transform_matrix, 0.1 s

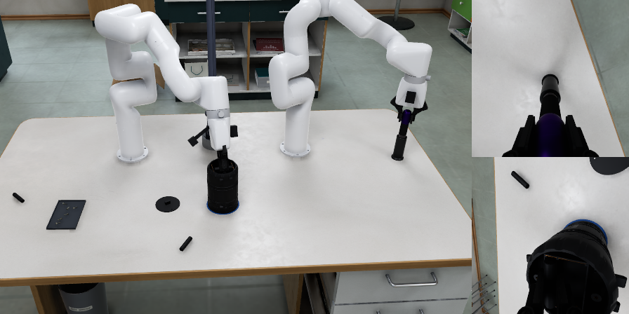R 403 22 182, 40 7 -91, -90 -16 -41, 13. L 142 731 190, 0 0 -100, 42 91 0, 35. Camera 1772 -24 1119, -83 5 -56, 6 100 0
right matrix: 0.170 -0.899 0.403 0.403 -0.985 -0.156 0.068 0.022 0.002 -0.409 -0.913 0.182; gripper: 0.013
left matrix: -0.906 0.423 -0.002 0.142 0.423 0.906 0.002 0.731 0.002 0.001 -1.000 0.190; gripper: 0.035

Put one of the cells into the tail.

right matrix: 0.172 -0.898 0.405 0.403 -0.985 -0.157 0.070 0.022 0.000 -0.411 -0.912 0.179; gripper: 0.000
left matrix: -0.906 0.423 -0.001 0.142 0.423 0.906 0.002 0.731 0.001 0.002 -1.000 0.190; gripper: 0.000
